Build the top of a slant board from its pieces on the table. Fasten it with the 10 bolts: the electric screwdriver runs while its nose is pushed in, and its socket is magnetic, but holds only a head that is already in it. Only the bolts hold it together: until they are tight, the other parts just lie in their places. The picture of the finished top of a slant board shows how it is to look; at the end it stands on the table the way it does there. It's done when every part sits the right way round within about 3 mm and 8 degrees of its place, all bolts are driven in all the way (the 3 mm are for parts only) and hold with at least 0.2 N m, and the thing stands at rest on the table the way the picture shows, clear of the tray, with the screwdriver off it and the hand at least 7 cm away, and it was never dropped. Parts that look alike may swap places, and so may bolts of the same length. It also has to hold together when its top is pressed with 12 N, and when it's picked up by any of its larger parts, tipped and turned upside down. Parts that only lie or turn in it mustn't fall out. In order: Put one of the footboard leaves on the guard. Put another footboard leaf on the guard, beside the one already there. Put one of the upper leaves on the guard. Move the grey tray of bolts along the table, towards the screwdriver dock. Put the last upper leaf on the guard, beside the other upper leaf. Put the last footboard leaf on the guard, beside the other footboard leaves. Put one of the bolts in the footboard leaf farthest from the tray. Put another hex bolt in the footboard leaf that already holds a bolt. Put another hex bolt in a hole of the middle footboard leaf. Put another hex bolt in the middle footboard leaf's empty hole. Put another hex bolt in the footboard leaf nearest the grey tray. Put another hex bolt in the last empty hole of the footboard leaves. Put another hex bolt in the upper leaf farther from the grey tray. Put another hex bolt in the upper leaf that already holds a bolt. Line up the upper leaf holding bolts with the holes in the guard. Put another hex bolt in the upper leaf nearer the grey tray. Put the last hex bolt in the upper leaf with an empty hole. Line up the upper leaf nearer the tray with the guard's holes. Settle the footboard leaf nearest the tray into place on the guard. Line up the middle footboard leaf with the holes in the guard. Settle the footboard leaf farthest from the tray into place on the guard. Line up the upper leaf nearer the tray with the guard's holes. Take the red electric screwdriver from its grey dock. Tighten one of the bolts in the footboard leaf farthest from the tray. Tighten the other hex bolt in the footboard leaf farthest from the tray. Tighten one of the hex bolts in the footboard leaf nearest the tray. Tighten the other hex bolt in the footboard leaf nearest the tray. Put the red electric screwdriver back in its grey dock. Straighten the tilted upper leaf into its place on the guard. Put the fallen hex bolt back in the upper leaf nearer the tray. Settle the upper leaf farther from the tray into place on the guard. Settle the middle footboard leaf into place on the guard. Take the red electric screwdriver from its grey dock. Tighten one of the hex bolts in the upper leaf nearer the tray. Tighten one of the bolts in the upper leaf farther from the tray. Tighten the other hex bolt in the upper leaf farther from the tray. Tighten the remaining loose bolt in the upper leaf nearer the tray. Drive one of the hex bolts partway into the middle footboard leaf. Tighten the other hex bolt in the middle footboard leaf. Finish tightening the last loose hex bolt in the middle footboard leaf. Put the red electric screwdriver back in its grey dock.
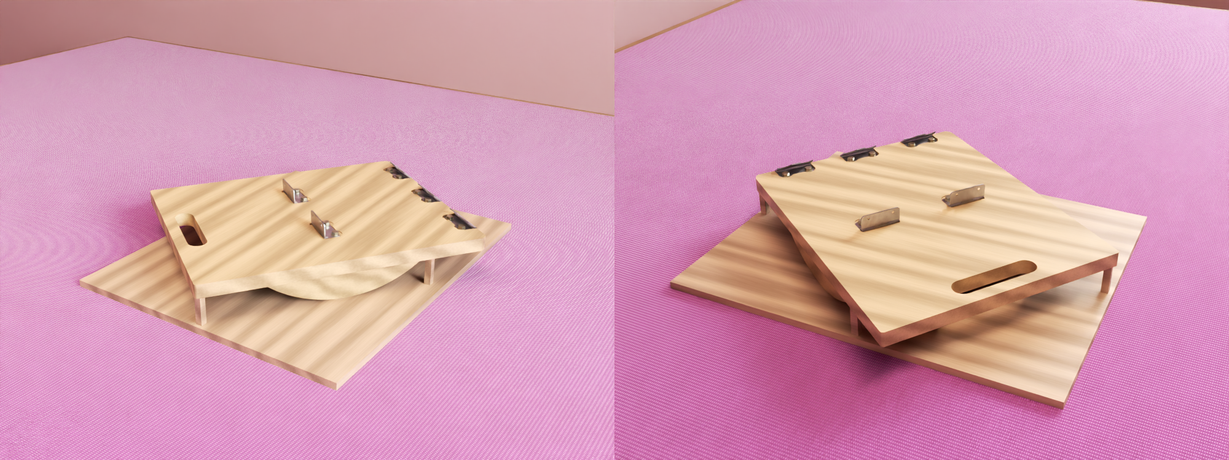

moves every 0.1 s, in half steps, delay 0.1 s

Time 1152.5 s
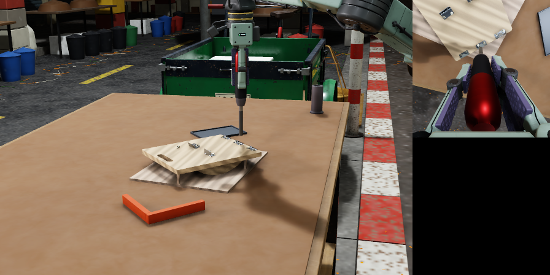C516 R519567614501600500497500600029e578517547

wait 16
R497500506
R490502518
R481502535
R471500553
R468500556
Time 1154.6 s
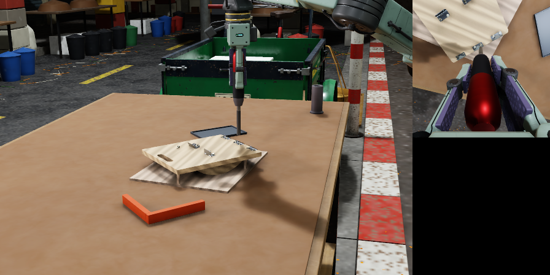C516 R517568618501600500497500600029e575517550

R473498546
R481498527
hold
R499498504
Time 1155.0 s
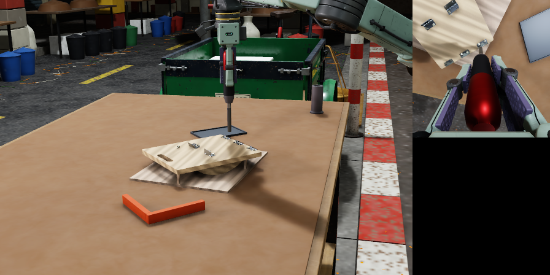C516 R511568627501600500497500600029e569518559

hold
hold
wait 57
R497500500
R490506504
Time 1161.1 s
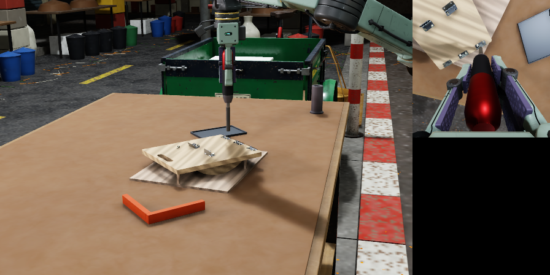C516 R511568628501600500497500600029e568518559

R483510508
R484512510
R487508507
R493502504
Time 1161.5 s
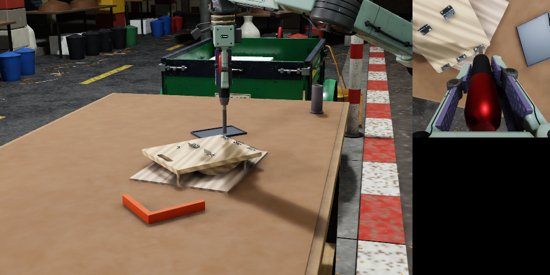C516 R508570629501600500497500600029e566519562

hold
hold
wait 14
R500500500
hold
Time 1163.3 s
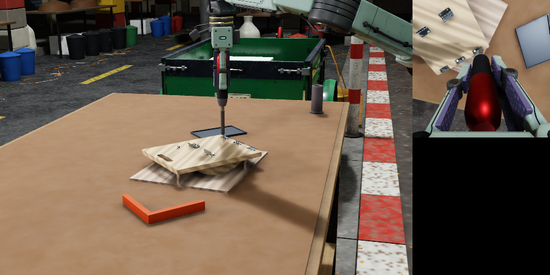C516 R507571630501600500497500600029e566519562

R501502499
R501502499
R500504500
R500502500
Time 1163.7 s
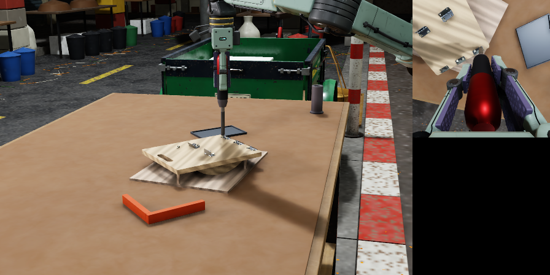C516 R507572630501600500497500600029e566520562

hold
hold
R499500499
hold
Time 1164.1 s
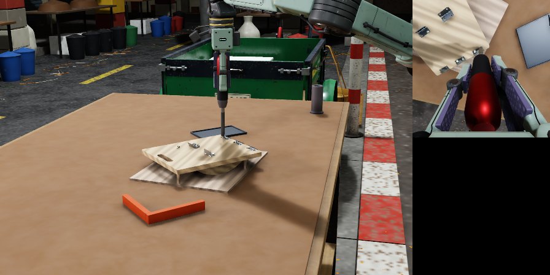C516 R507572630501600500497500600029e566520562

hold
R500500500
hold
hold
